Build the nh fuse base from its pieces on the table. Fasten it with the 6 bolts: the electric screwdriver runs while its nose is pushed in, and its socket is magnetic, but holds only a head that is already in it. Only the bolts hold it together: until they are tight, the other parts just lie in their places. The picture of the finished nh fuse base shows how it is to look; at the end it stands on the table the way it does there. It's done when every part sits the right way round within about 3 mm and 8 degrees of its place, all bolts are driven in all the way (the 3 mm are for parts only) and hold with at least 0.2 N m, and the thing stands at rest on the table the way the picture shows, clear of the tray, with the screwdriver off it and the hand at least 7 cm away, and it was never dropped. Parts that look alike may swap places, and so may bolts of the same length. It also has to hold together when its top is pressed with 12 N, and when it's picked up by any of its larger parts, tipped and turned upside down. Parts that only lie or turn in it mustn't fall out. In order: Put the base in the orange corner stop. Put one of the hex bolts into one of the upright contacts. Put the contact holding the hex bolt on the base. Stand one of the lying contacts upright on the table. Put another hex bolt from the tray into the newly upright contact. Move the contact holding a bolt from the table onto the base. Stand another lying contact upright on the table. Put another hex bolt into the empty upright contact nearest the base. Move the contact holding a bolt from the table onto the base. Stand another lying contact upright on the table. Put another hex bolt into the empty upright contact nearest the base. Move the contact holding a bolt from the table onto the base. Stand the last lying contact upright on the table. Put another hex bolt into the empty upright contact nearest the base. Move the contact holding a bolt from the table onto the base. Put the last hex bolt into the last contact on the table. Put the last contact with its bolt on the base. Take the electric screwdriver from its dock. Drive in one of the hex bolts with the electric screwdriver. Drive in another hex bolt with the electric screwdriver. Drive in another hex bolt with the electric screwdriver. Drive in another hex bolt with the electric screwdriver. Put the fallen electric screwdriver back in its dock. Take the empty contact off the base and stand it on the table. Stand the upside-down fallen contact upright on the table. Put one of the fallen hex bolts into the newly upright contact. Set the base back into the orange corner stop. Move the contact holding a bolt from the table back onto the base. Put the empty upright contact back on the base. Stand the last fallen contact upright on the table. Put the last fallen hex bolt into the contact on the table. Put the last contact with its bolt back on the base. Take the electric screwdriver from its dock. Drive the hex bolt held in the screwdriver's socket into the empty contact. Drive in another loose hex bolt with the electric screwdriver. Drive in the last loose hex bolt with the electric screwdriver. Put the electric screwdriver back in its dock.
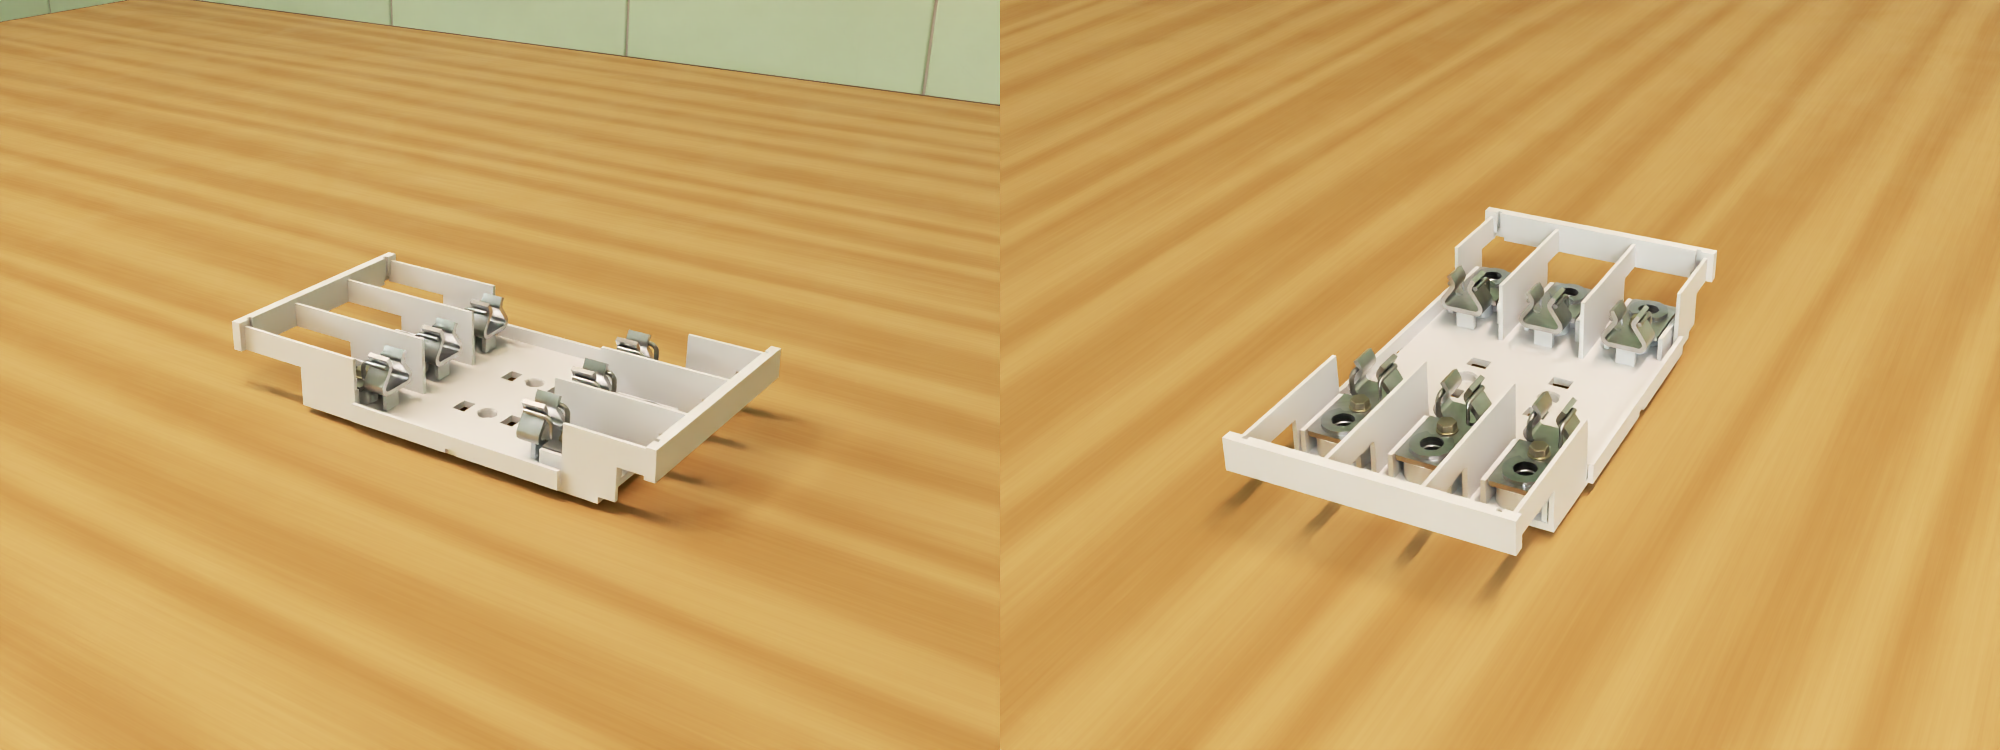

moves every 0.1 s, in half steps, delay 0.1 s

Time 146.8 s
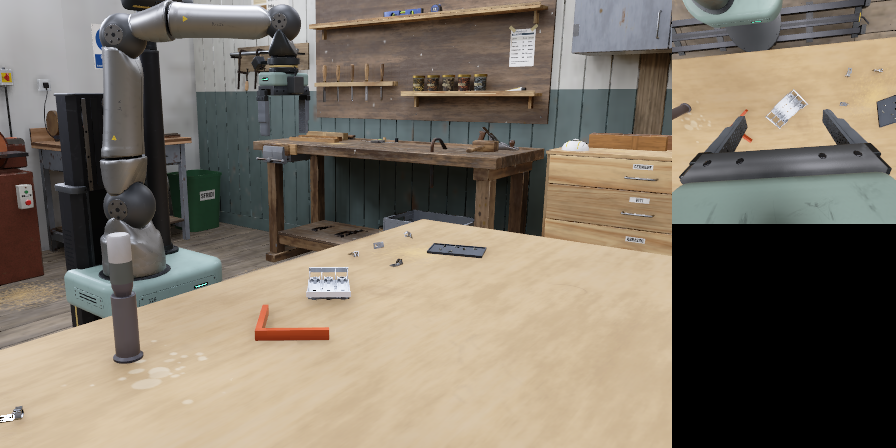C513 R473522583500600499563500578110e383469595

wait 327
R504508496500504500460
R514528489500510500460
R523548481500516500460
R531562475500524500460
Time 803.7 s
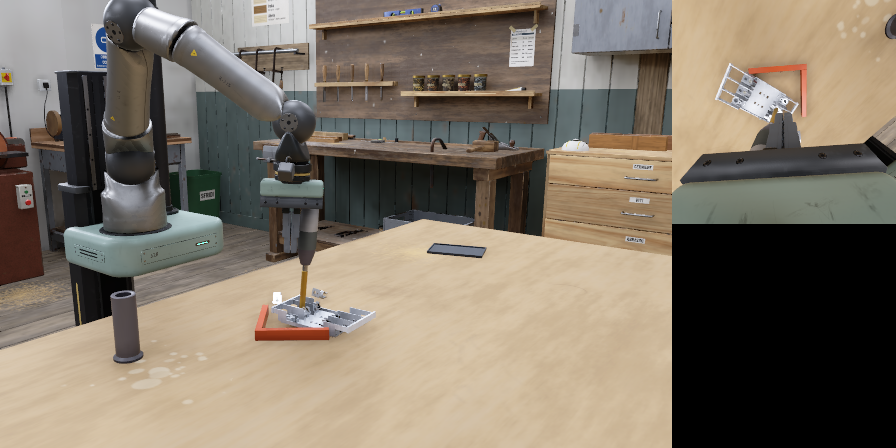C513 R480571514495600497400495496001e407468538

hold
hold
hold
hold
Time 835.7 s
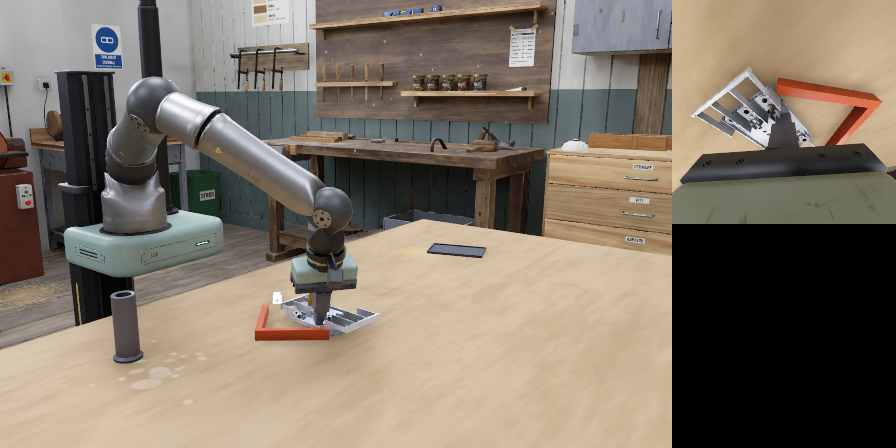C513 R493603510491595529404500470000e421505517

R494464494504508502500
R492478498504522500500
R488492501502532500500
R486498503502534500500
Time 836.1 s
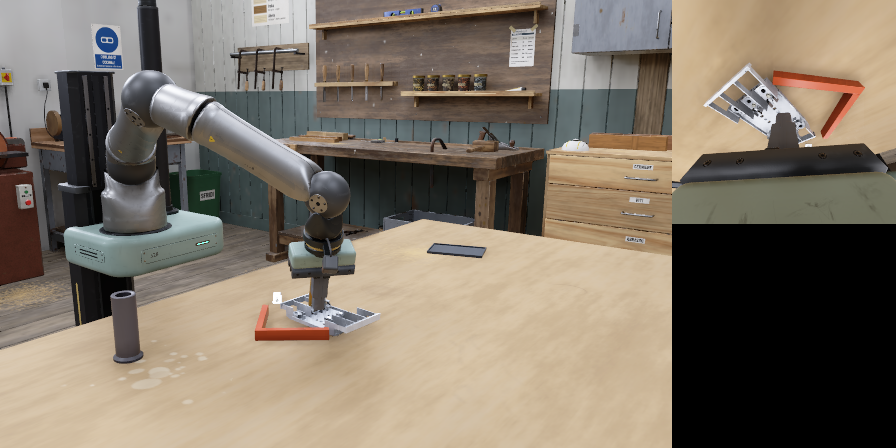C513 R492596509493594533402500478000e419502517

R484500505502534500500
R482500505502534500500
R482500505502534500500
R484500505500534500500
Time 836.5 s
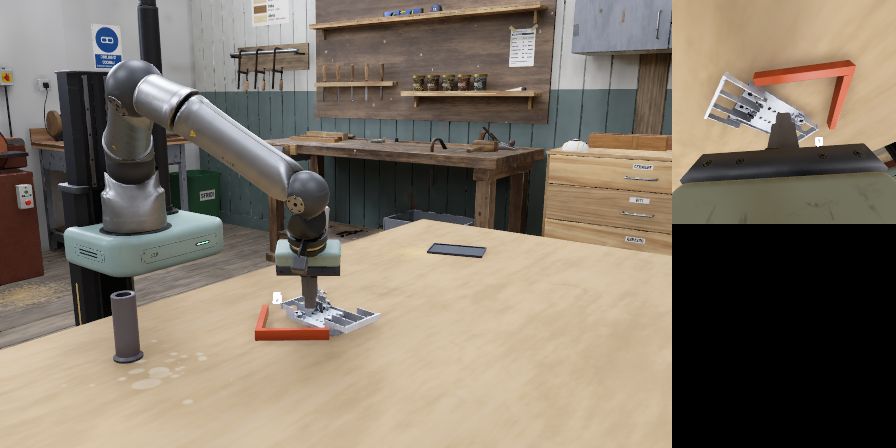C513 R488595510502594535400500505000e412497517

R484498505500534500500
R484498507500532500500e472478503
R484498507500532500500
R484498507500534500500
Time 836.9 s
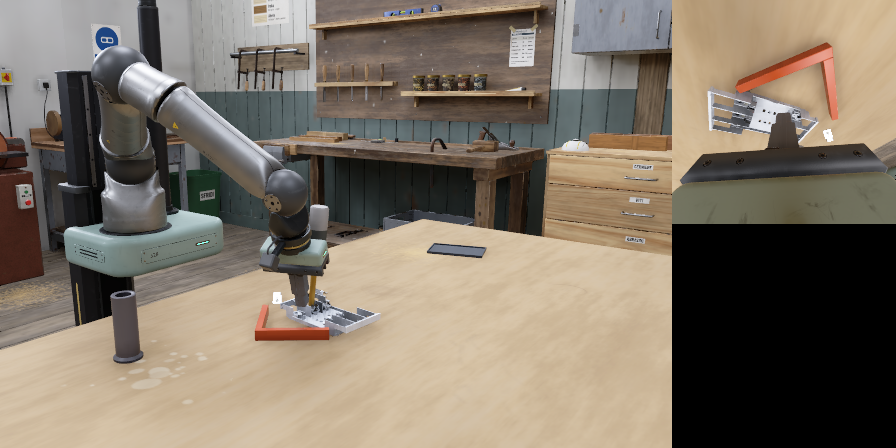C513 R485595512511594533405500530000e406492518

R486498509500534500500
R486500511500534500500
R487500513500534500500
R487500513500532500500
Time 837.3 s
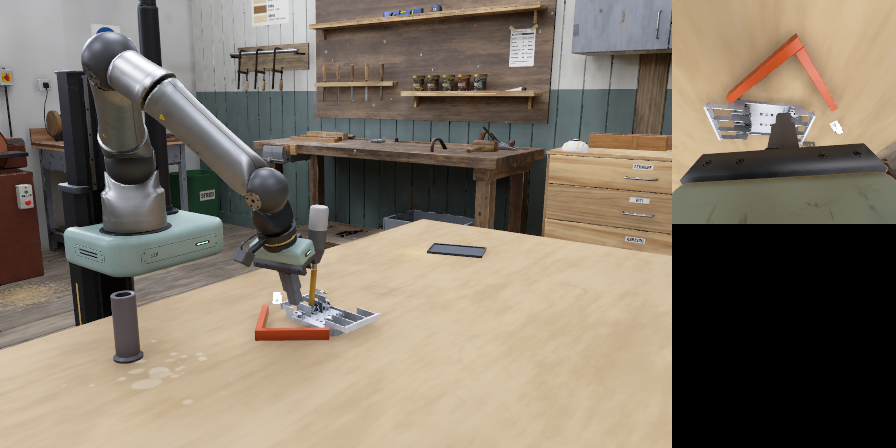C513 R481595514519594529416500555000e402485521

R489502513500532500500
R491500512500534500500
R493500514500534500500
R493502514500534500500
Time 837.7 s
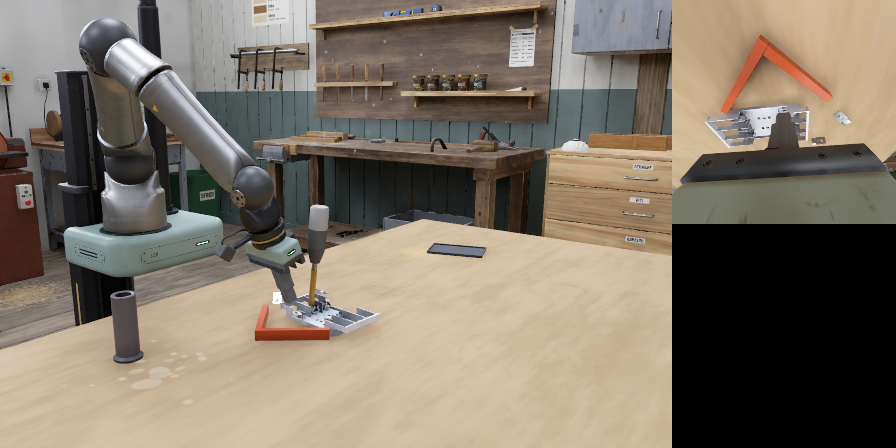C513 R479595517527594522436500577000e401478526

R495500514500532500500
R493498512500530500500
R494500510500526500500
R496500506500516500500
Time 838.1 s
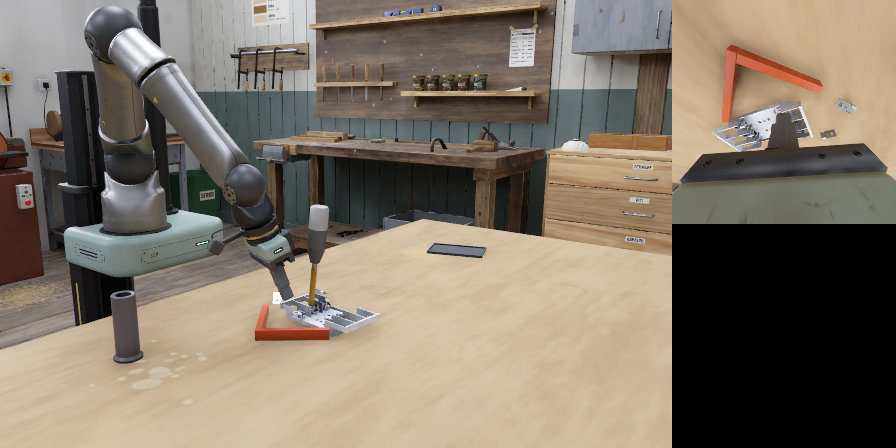C513 R478595520531594516454500589000e401474530

R500500504500508500500
R500502502500504500500
R500502502500502500500
hold
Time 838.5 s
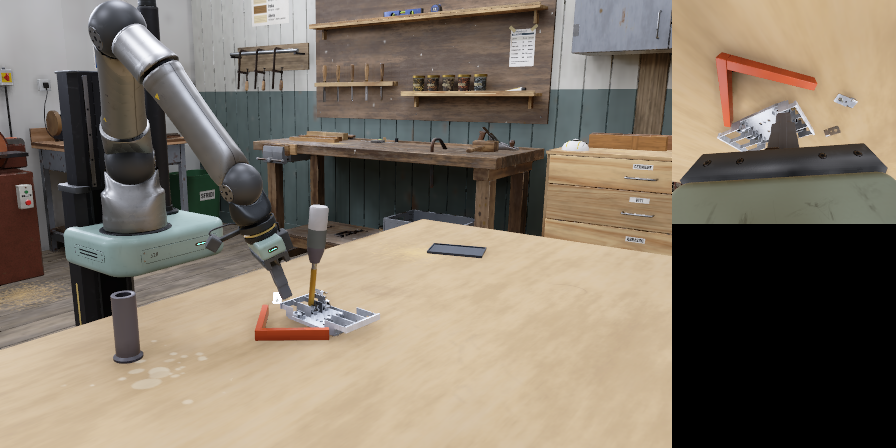C513 R477595521533594513462500593000e402472532

hold
hold
hold
hold
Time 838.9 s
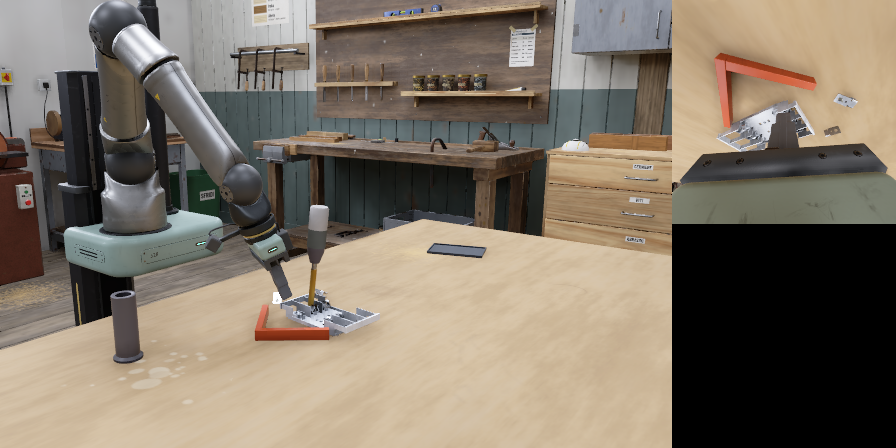C513 R477595521533594513463500593000e402472532

hold
hold
hold
hold
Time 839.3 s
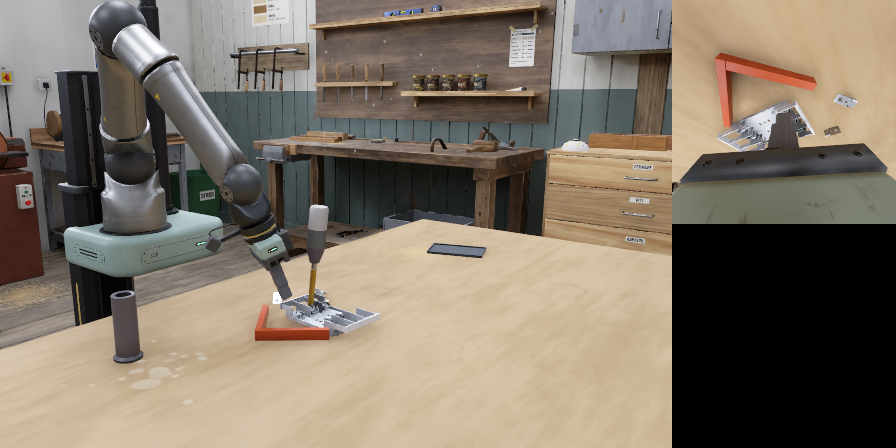C513 R477595521533594513462500593000e402472532

hold
hold
hold
hold
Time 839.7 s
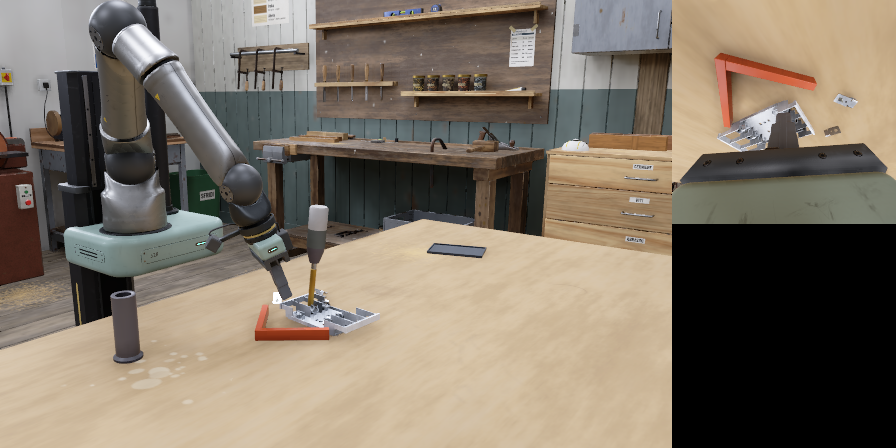C513 R477595521533594513462500593000e402472532

hold
hold
hold
hold
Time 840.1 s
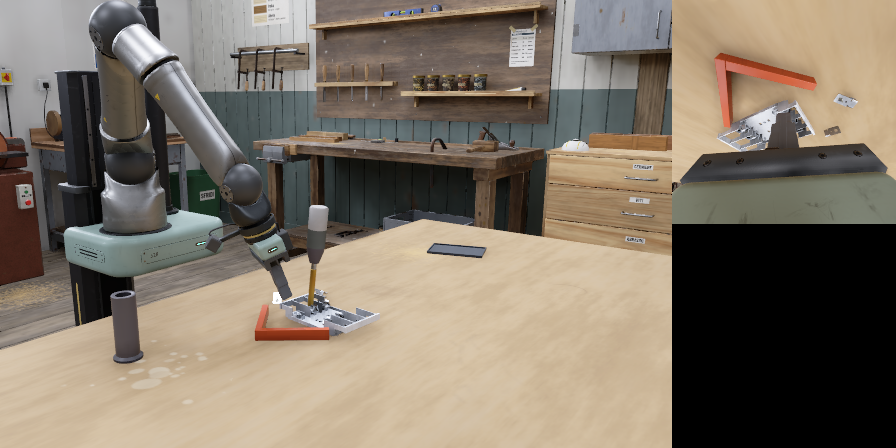C513 R477595521533594513462500593000e402472532

hold
hold
hold
hold
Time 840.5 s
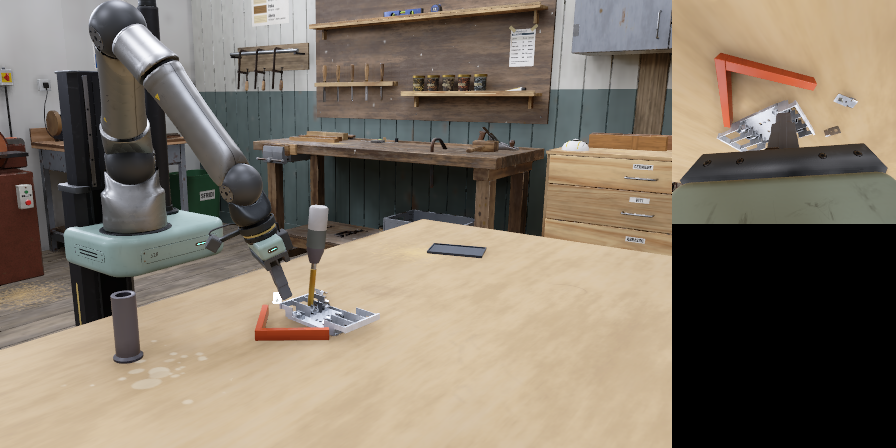C513 R477595521533594513462500593000e402472532

hold
hold
hold
hold
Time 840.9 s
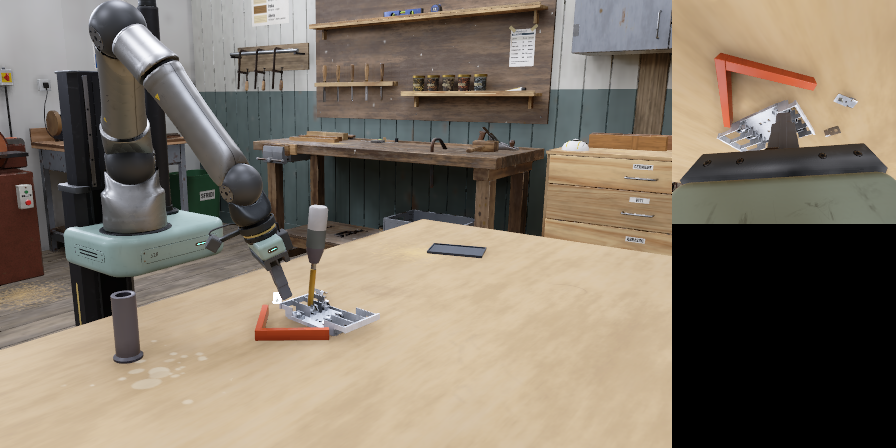C513 R477595521533594513462500593000e402472532

hold
hold
hold
hold
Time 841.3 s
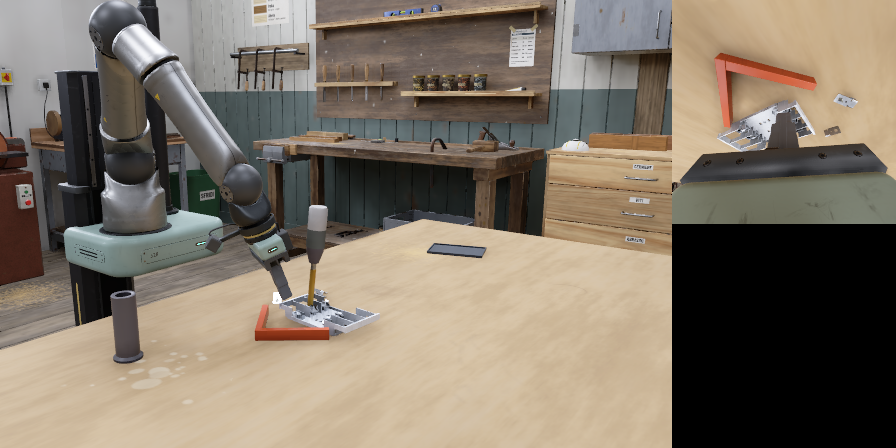C513 R477595521533594513462500593000e402472532

hold
hold
hold
hold
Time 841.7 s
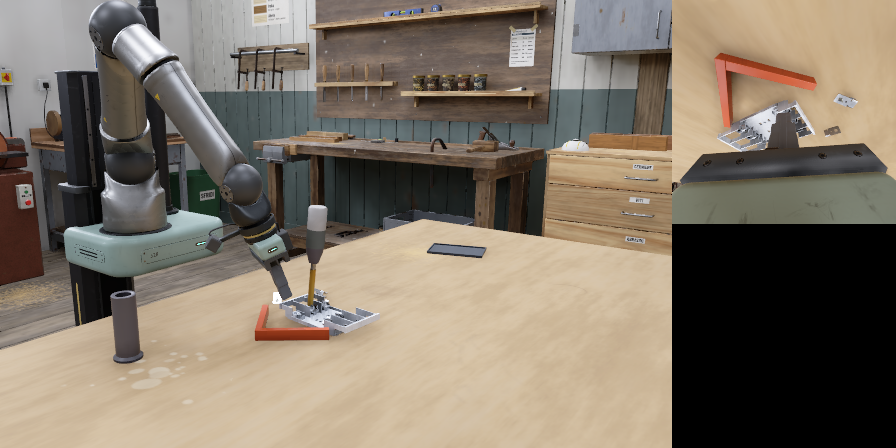C513 R477595521533594513462500593000e402472532

hold
hold
hold
hold
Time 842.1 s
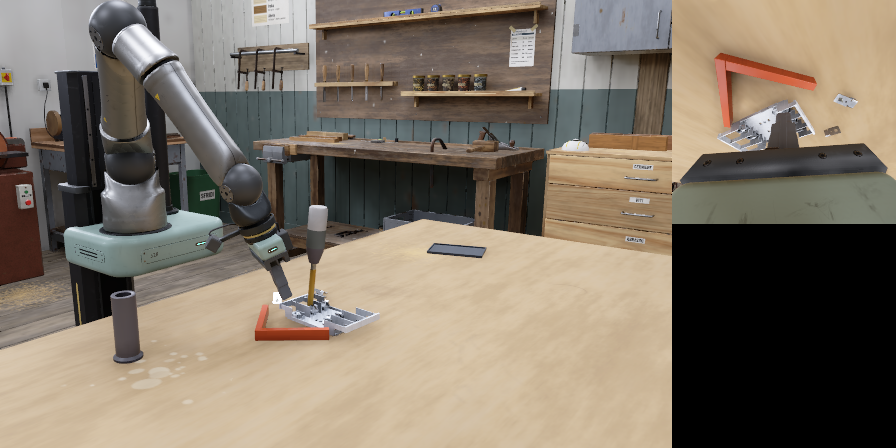C513 R477595521533594513462500593000e402472532

hold
hold
hold
hold
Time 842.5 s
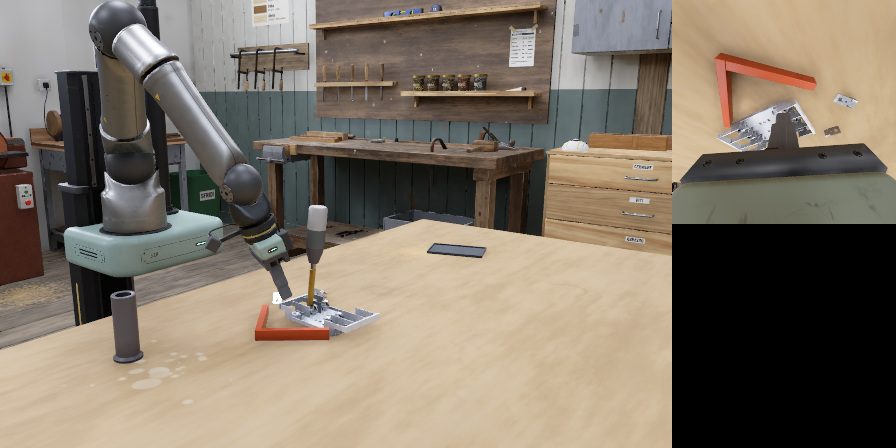C513 R477595521533594513462500593000e402472532

hold
hold
hold
hold
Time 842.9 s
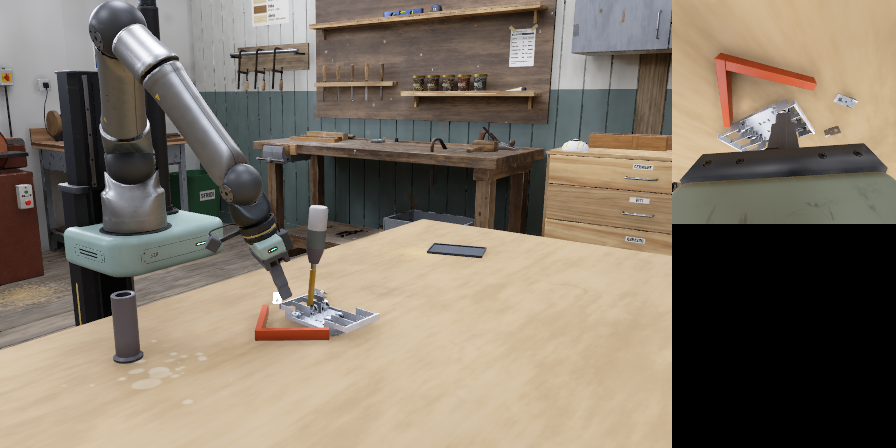C513 R477595521533594513462500593000e402472532

hold
hold
hold
R500502500500500502500
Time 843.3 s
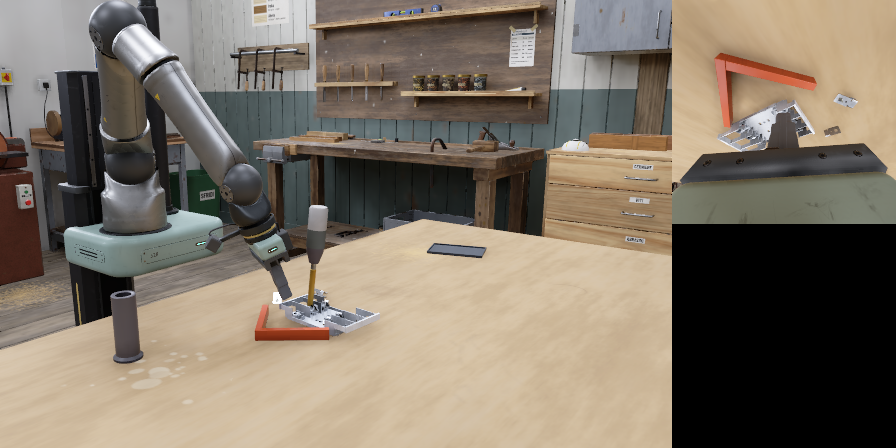C513 R477595521533594513462500593000e402472532

R500504500498498504500
R502506500498496506500
R502506500498496506500
R502506500498496506500
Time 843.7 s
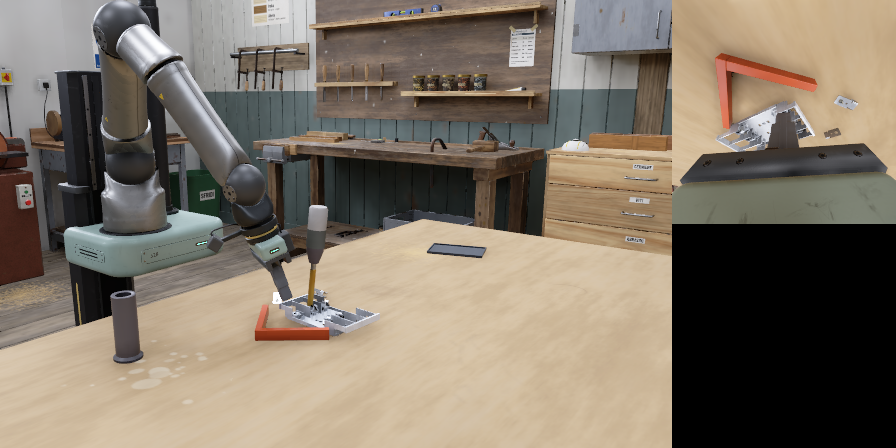C513 R477596521530595513461500592000e404472533

R502504500496496506500
R502504502496496506500
R502506502496496506500
R502506500498496506500
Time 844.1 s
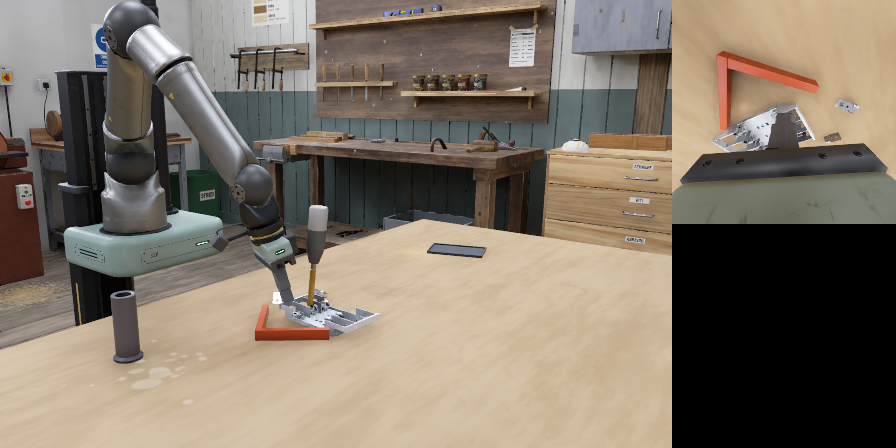C513 R478597521525596511458500591000e408472534

R502508500498496504500
R502508500498496504500
R500508502
R500508502500500500500
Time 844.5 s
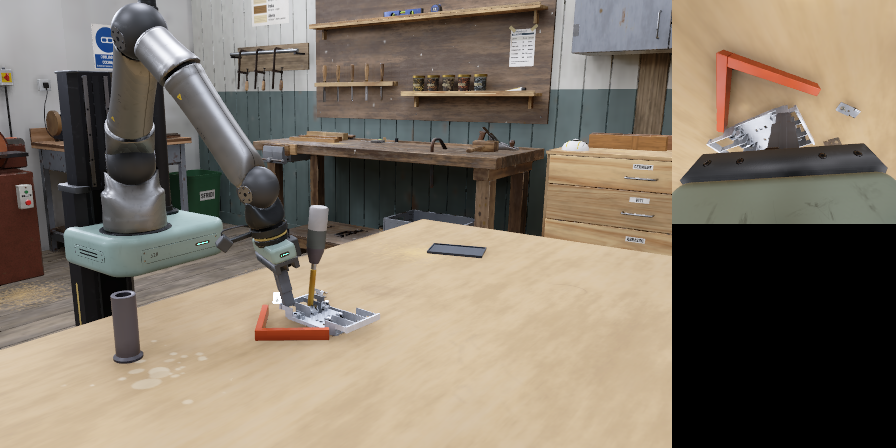C513 R478599521521597511455500589000e412473535

R500508502
R502508500
R502510500
R500512500
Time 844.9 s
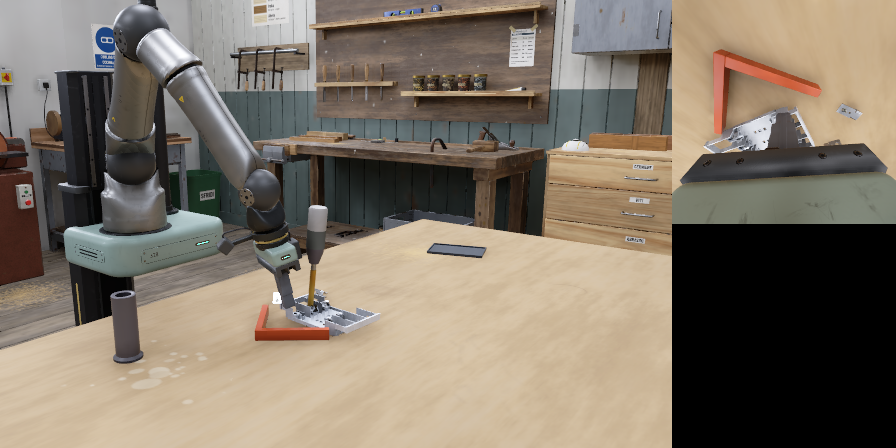C513 R478600521521597511455500589000e412473535

R502514498
R502516498498500502500
R502518500496500504500
R502520500496500506500
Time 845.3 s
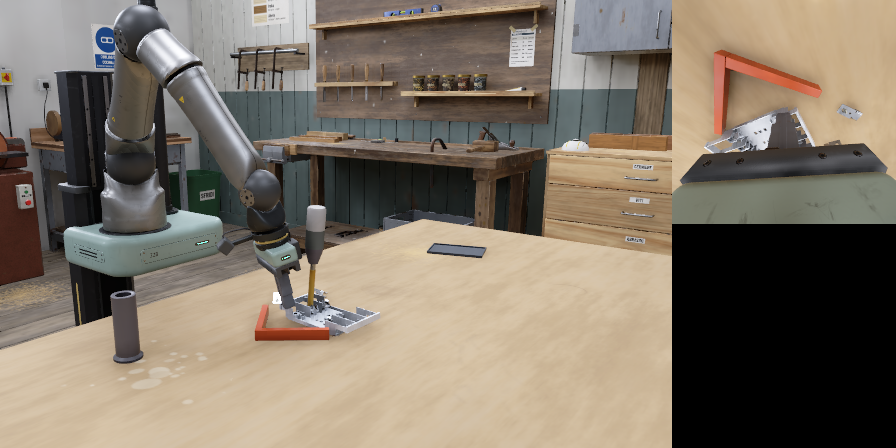C513 R478600521520597510455500589000e413473535

R502522500496500508500
R502522500496500508500
R504524502496500508500
R504526502496500508500
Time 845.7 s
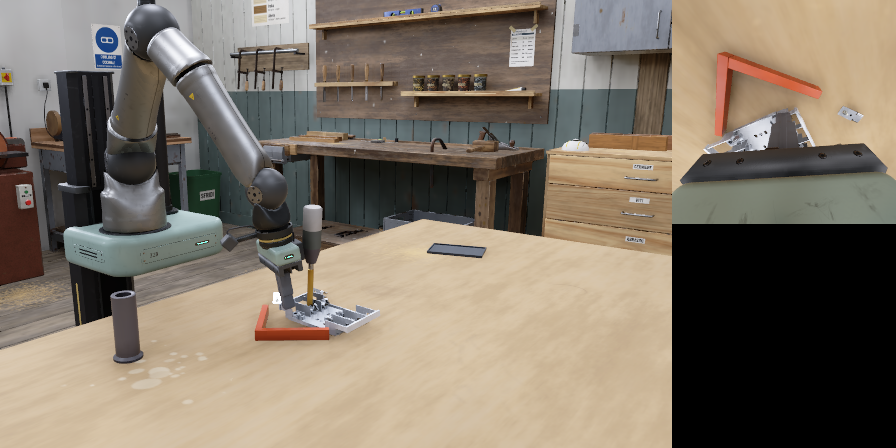C513 R478600521515599507455500589000e417473538

R502526502496500508500
R502526502496500508500
R502526500496500508500
R502526500496500508500
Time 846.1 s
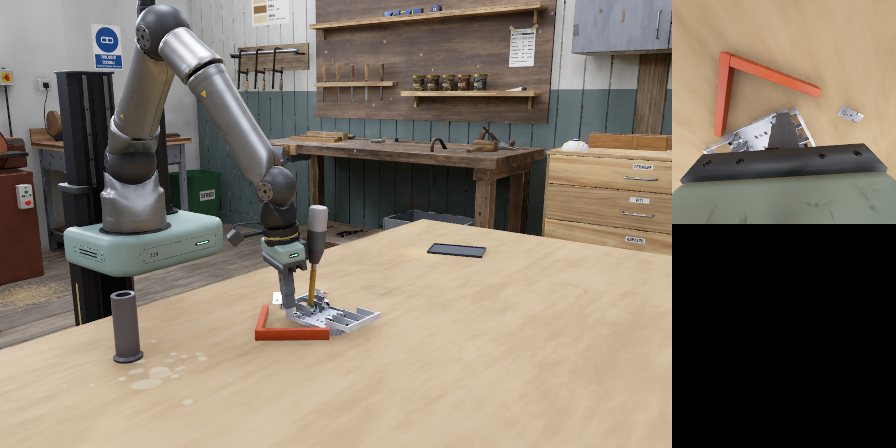C513 R478600521508600504455500589000e421472541

R502526500496500508500
R502526500494500510500
R502526500495500512500
R502526500495500514500
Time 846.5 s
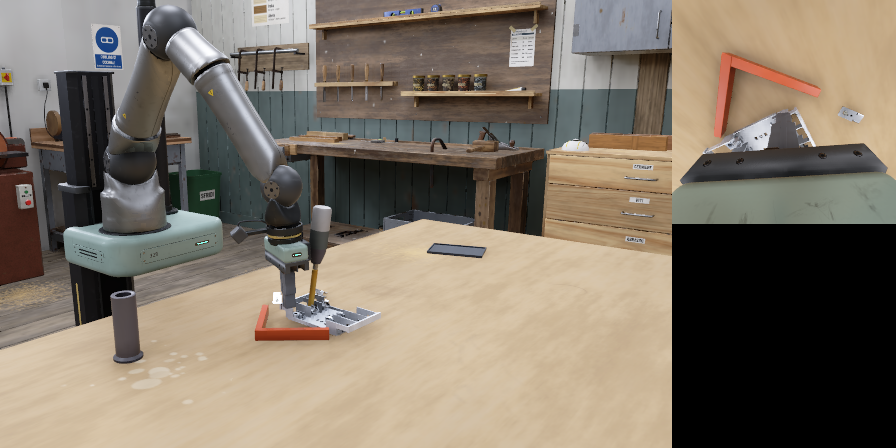C513 R478600521504600502456500590000e424472543

R500526500493500514500
R500526500493500512500
R500526502494498510500
R502526502496498508500
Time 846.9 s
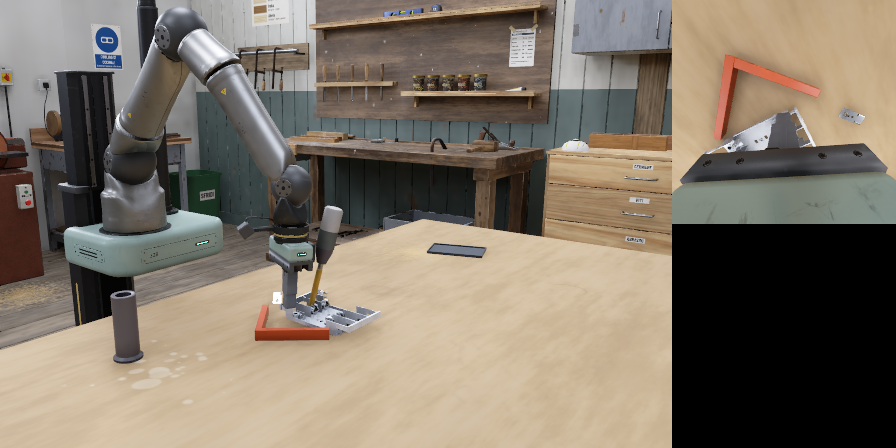C513 R478600521496600498456500590000e428473547

R502526502498500508500
R502526504498500508500
R502526502496498508500
R500526502498500506500
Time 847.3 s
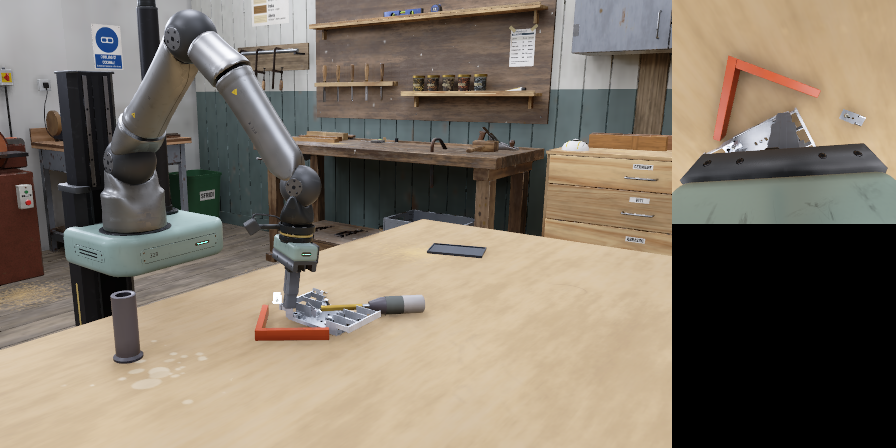C513 R478600521489599494456500590000e432474549

hold
hold
hold
hold
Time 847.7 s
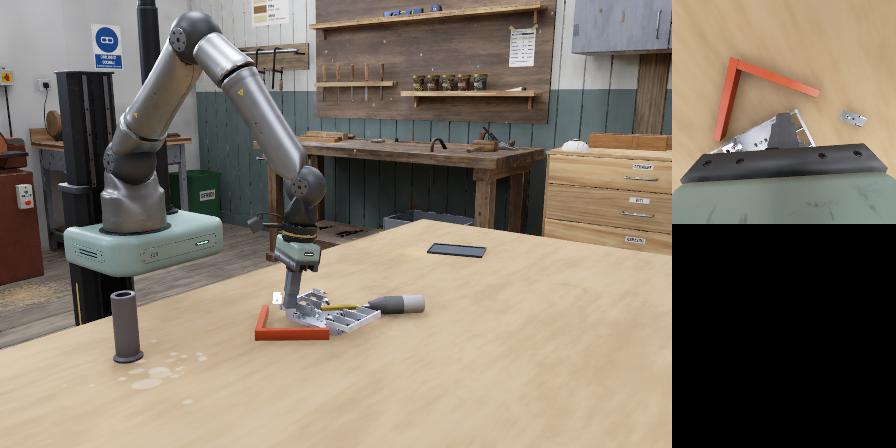C513 R478600521487599493456501590000e434474550

hold
hold
hold
hold
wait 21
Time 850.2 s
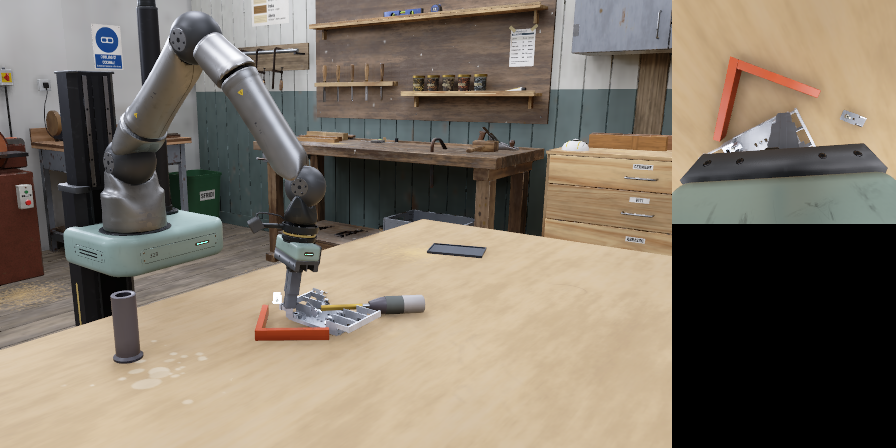C513 R478600521487599493456501590000e434474550

hold
hold
hold
hold
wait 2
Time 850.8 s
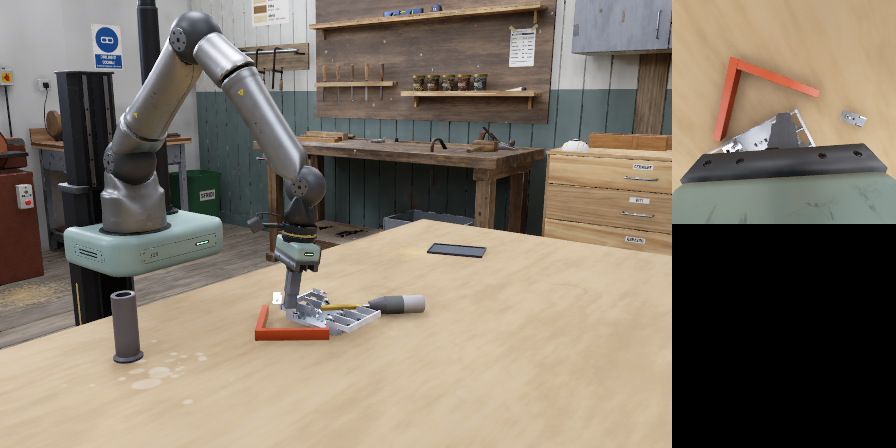C513 R478600521487599493456501590000e434474550

hold
hold
hold
hold
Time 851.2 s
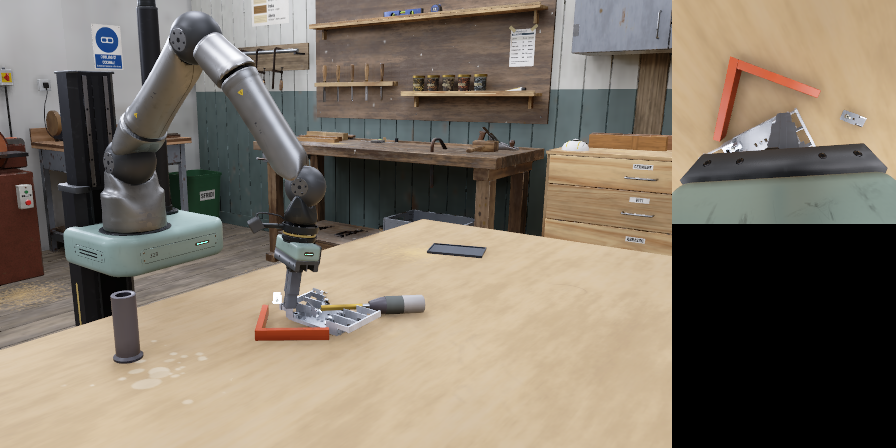C513 R478600521487599493456501590000e434474550

hold
hold
hold
hold
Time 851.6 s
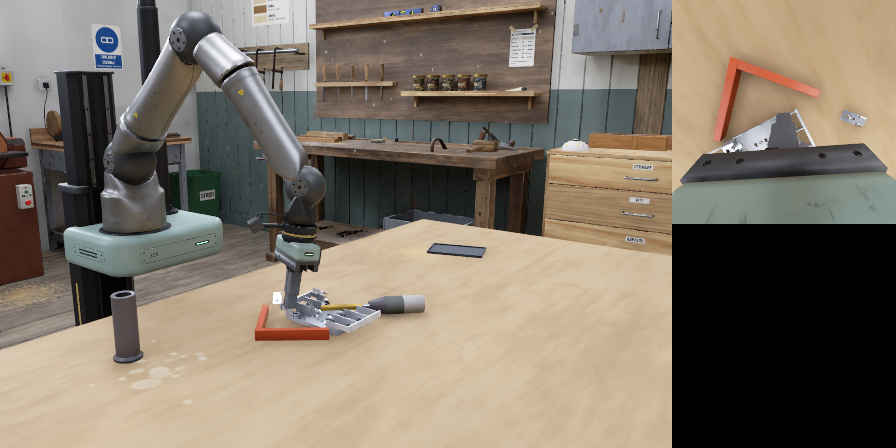C513 R478600521487599493456501590000e434474550

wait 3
R500522502
R500516504
R500510504
R498506502
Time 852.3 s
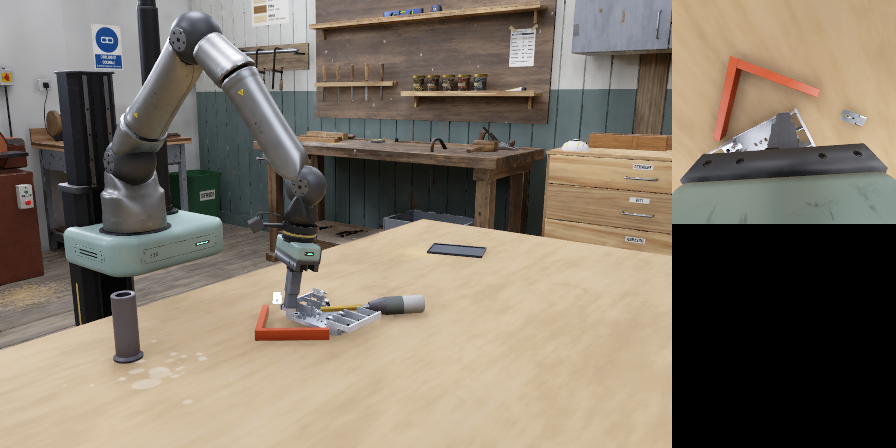C513 R479600521487599493456501590000e434474550

R498500502
R498494500
R498490500
R498488500
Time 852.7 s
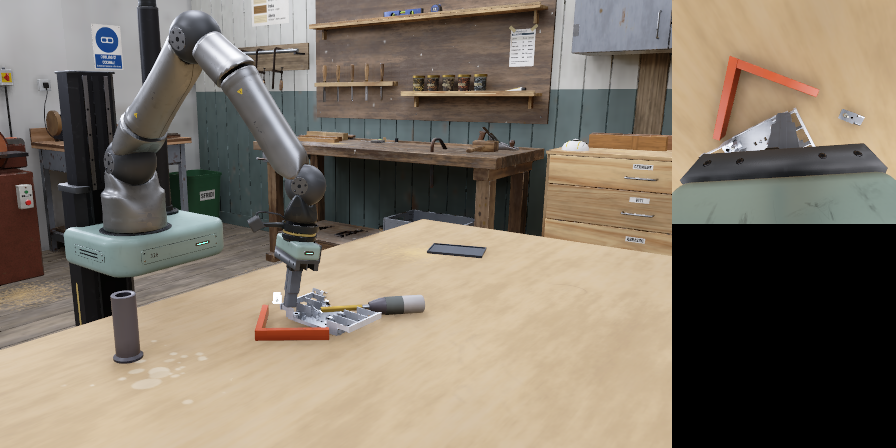C513 R478600521487599493456500590000e433474550

R498488500
R500488500
R500488498
R500488498
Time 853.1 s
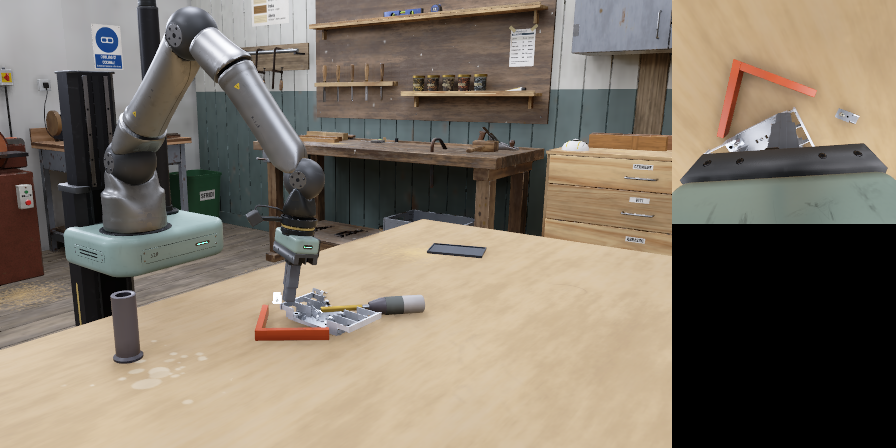C513 R478597521487599494456500590000e431472551

R498488498
R496486498
R494486496500500500540
R494488496502500498540
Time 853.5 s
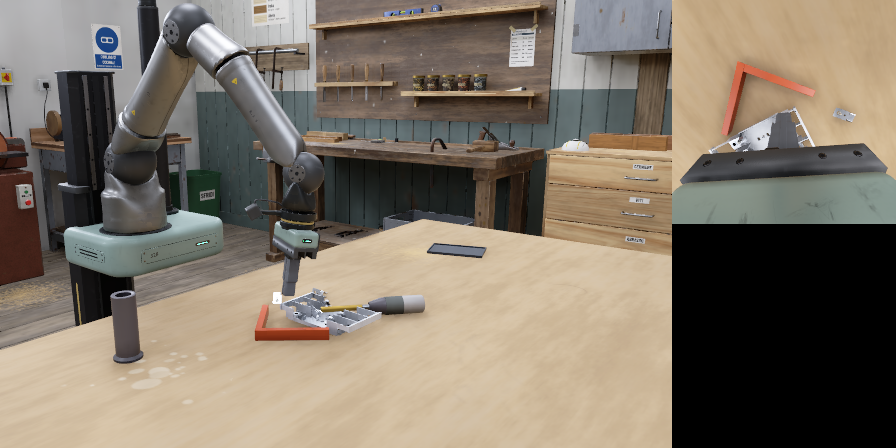C513 R478594520487599494456500590000e430470552

R492488496504500494540
R490484496505500488540
R488480495507500484500
R484478493509500484500
